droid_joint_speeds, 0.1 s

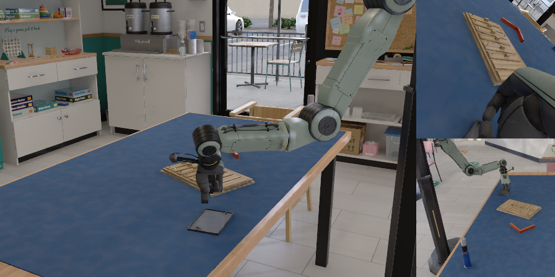R joints -8 23 68 -32 -104 108, 601 -38 37, 1 5 -100, -26 -97 -5, 0, tips 22 46 128, 25 66 130, 8 53 84, -13 49 75. Torso joints 705. Base. Camera 757 1294 637, -12 -95 -28, -99 12 -1

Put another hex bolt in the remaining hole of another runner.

[0.34, 0.01, 0.04, -0.10, 0.05, -1.04, 1.00, 0.000, 0.000, 0.000, 0.000, 0.000, 0.000, 0.000, 0.000, 0.000, 0.000, 0.000, 0.000, 0.000, 0.000, 0.000, 0.00]
